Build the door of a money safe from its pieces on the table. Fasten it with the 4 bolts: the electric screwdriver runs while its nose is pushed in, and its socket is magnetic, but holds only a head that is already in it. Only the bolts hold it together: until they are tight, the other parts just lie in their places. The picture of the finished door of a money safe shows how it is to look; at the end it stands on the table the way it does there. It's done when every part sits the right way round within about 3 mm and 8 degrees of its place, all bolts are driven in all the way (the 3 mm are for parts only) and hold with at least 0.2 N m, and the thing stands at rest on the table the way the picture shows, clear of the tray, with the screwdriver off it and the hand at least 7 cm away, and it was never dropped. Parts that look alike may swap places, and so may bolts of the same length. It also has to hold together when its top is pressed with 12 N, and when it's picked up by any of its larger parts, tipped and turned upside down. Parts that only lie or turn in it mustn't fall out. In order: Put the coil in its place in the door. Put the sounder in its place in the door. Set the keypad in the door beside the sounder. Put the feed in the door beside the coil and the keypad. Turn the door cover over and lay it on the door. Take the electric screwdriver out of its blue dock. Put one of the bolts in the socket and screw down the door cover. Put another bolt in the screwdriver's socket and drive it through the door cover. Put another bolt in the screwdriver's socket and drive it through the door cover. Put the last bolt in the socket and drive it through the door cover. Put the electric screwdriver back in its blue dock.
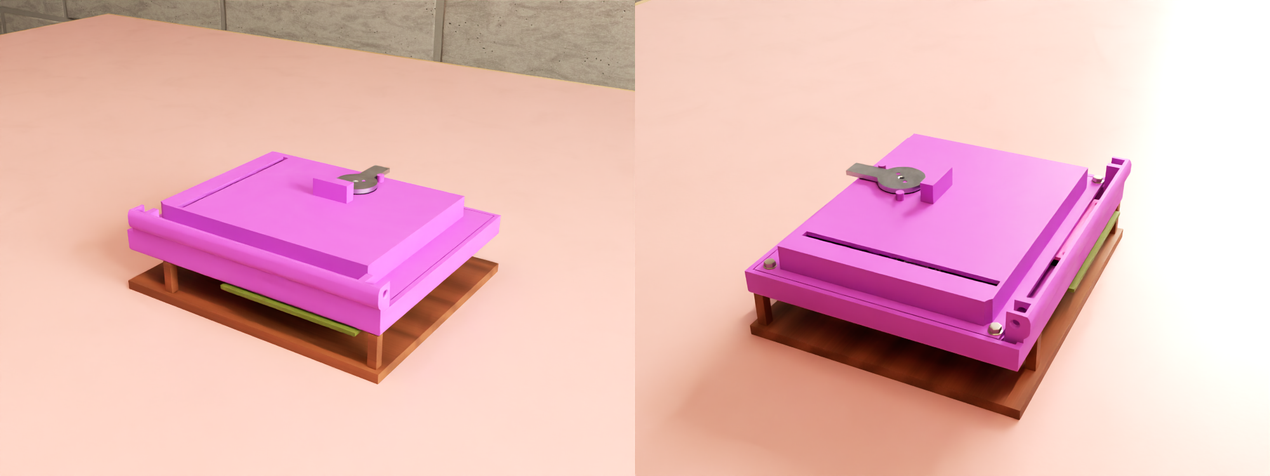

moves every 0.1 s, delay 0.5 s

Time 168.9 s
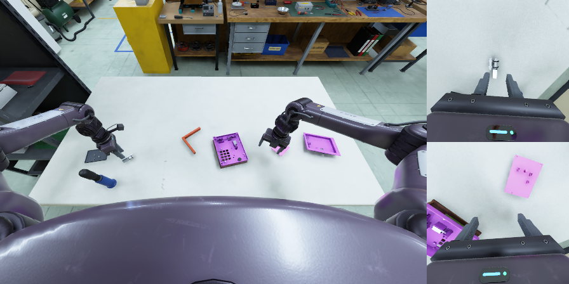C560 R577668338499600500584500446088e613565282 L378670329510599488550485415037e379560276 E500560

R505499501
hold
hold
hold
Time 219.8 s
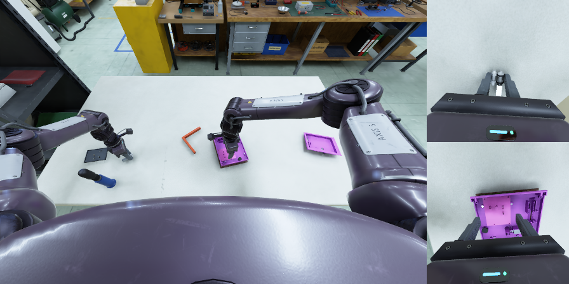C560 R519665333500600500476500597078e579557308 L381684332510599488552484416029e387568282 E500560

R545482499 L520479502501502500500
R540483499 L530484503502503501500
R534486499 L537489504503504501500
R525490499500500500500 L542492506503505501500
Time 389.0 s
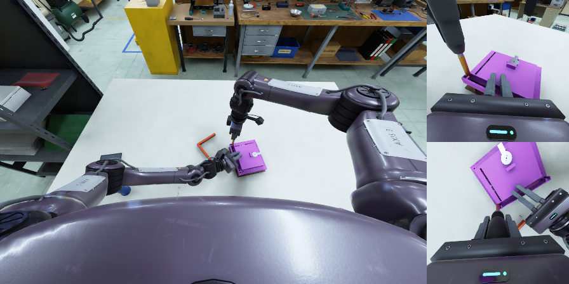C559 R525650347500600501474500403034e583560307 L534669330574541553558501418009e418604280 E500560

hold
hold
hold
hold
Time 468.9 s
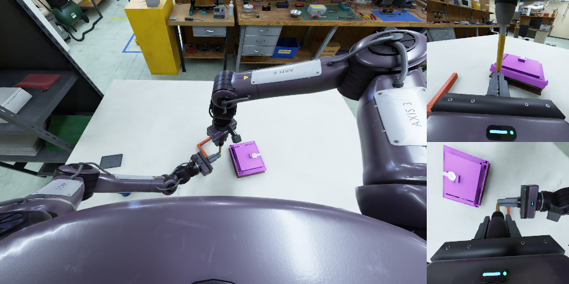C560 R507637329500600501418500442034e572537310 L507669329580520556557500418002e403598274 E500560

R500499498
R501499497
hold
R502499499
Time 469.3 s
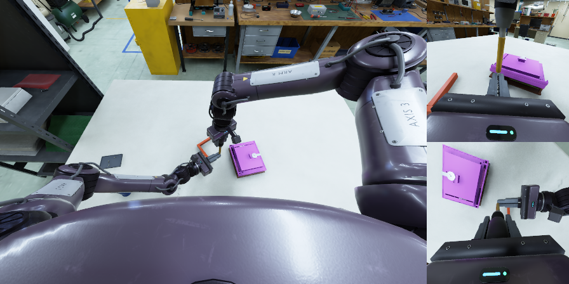C560 R507638329500600501418500442034e572538310 L507669329580520556557500418002e403598274 E500560

R501499500
hold
hold
hold
hold
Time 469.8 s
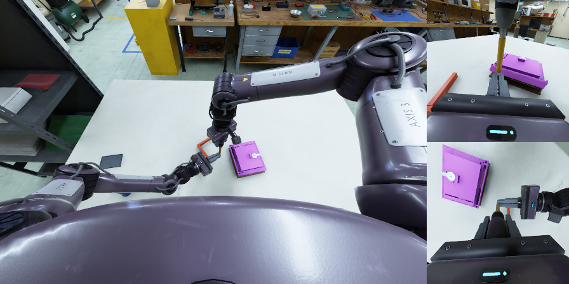C560 R507638329499600501418500442034e572538310 L507669329580521556557500418002e403598274 E500560

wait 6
R500500499
hold
R500501498
L501498499
hold
R501500499
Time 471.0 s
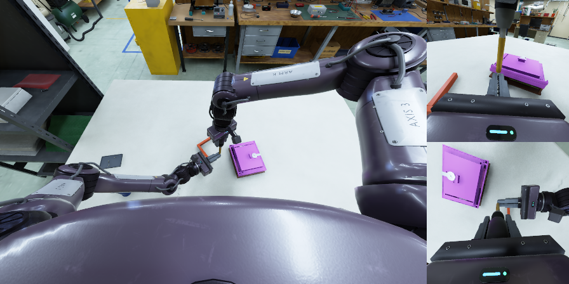C560 R507638329499600501418500442034e572538310 L507669329580521556557500418002e403598274 E500560

hold
hold
hold
hold
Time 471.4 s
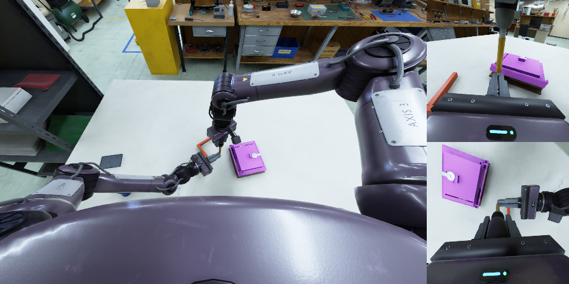C560 R507638329500600501418500442034e572538310 L507669329580521556557500418002e403598274 E500560

hold
R500500498500499500500
R500501498500495500500e497497500
R500501499500488500500
R500500499500480500500
R501500498500474500500
R501501498500471501500
R501501499500470501500e496492500
R500500499500471500500
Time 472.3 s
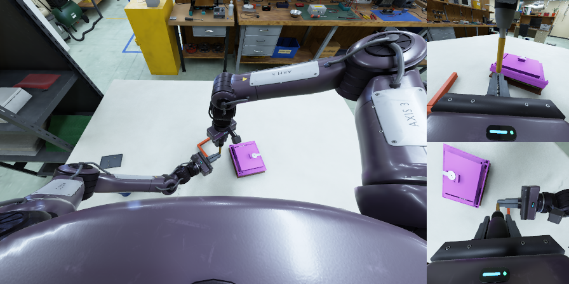C560 R507638329500600501422500438034e571536310 L507668329580521556557500418002e402598274 E500560

R500499499500471500500
R500500498500471500500
R501500498501472500500
R501499499501471500500e494491499
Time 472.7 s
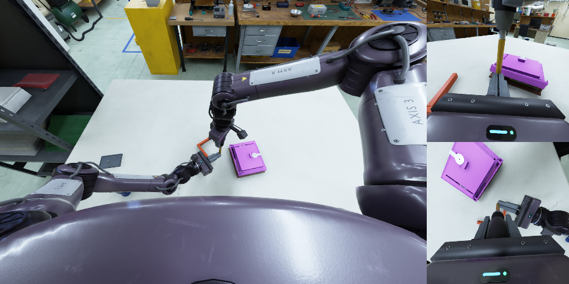C560 R507638329499600500452500412034e570533310 L507668329580521556557500418001e402598274 E500560

R501499499500474500500
R500499499500482500500
R500500499501490500500
hold
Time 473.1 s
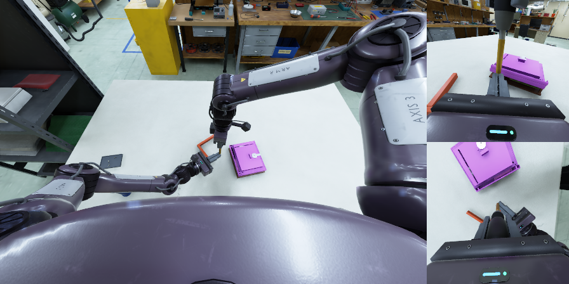C560 R507639329500600500494500400034e568531309 L507669329580521556557500418001e403599274 E500560

R501499500500499500500
hold
R501499499
hold
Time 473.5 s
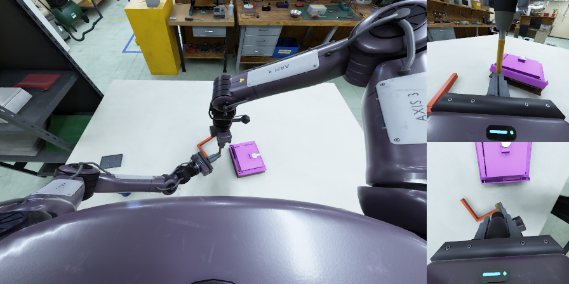C560 R507639329500600500527500404034e567528309 L507669329580521556557500418001e403599274 E500560

hold
hold
hold
hold
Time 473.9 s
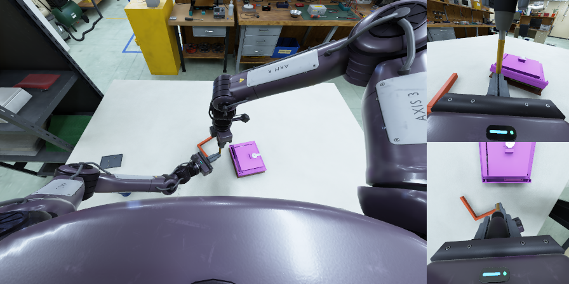C560 R507639329499600499529499404034e567528309 L507669329580521556557500418001e403599274 E500560

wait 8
R501499499501500500500
hold
hold
hold
hold
hold
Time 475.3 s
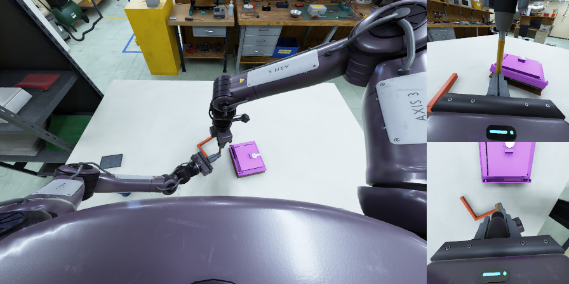C560 R507639329499600499529500404034e567528309 L507669329580520556557500418001e403599274 E500560

hold
hold
hold
hold
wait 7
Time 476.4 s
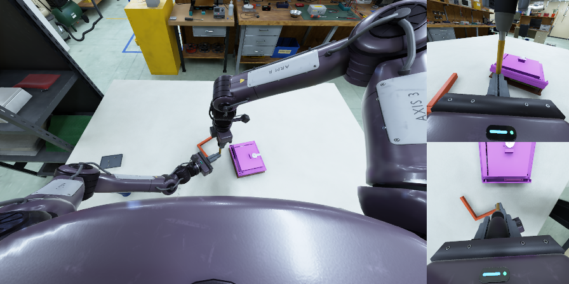C560 R507639329499600499529500404034e567529309 L507668329580520556557500418001e403599274 E500560

hold
hold
hold
hold
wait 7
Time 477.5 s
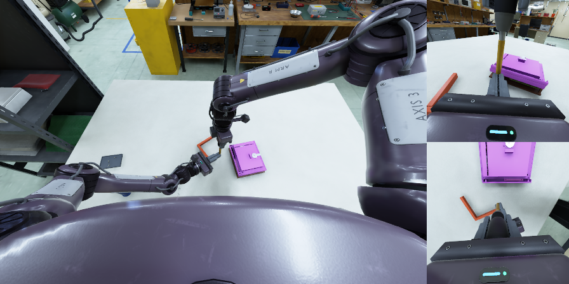C560 R507639329499600499529500404034e567529309 L507669329580520556557500418001e403599274 E500560

hold
hold
hold
hold
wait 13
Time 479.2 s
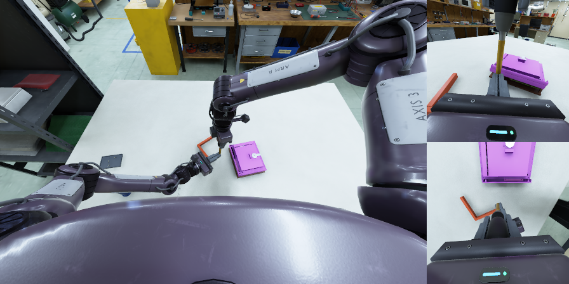C560 R507639329499600499529500404034e567529309 L507669329580520556557500418001e403599274 E500560

hold
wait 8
L500500499500500500514
L500500499500500500508
hold
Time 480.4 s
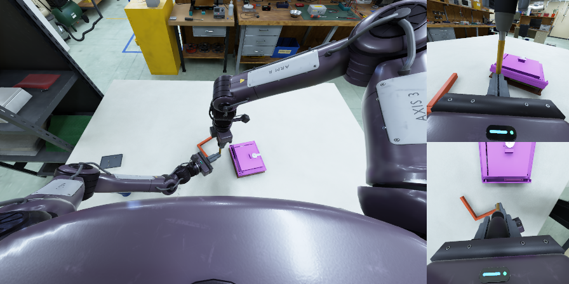C560 R507639329499600499529500404034e567529309 L507668329580520556557500418001e403599274 E500560

hold
hold
R500498499
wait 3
L501499499
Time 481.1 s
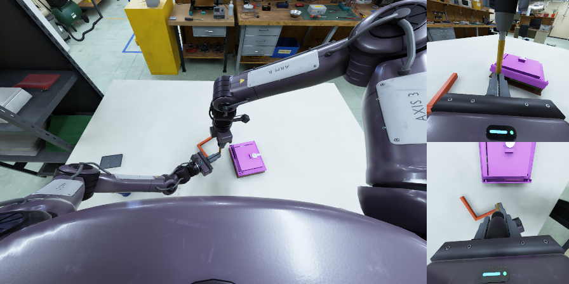C560 R507639329499600500529500404034e567528309 L507669329580520556557500418008e403599274 E500560

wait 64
R501497499
R501494499
R502491500500501500500 L501499499
R504489502500503500500 L504498498500500501500
R509491507500508500500 L511496497498500503500
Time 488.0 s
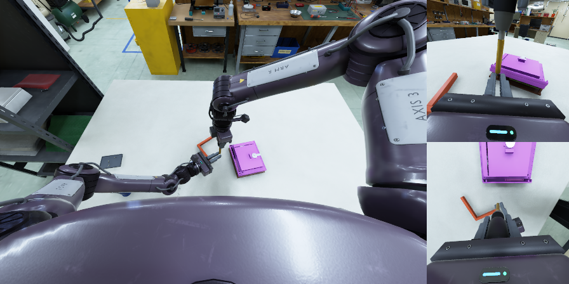C560 R507639329500600500529500404034e567528309 L507669329580520556557500418008e403599274 E500560

R516494513500514500500e510498498 L518493496496500506500
R525499521500521500500 L529490494494500509500
R531504526501526500500 L536489492493500510500
R531507524501526500500 L536492494494500509500
